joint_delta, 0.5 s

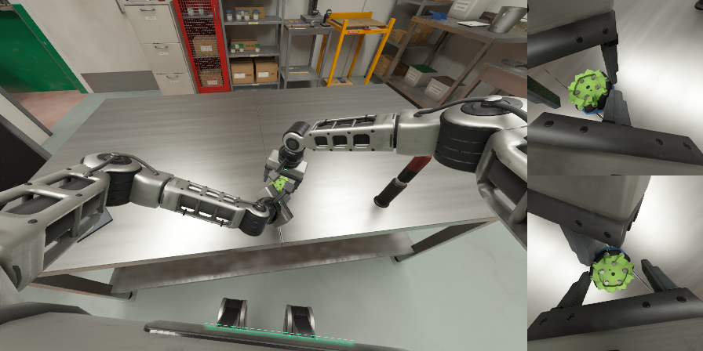R joints 85 13 -113 76 92 -56 -101, 484 -15 39, 5 16 -99, 28 95 16, 89. L joints 62 21 -111 102 -4 -56 -118, 440 -40 20, 69 -41 -60, -70 -59 -41, 0. Torso joints 408. Base. Head 5 50. Camera 116 6 516, 64 6 -77, 9 -100 0

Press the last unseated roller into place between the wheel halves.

R504495501508493503551499 L500500500498499505501500 B500500500
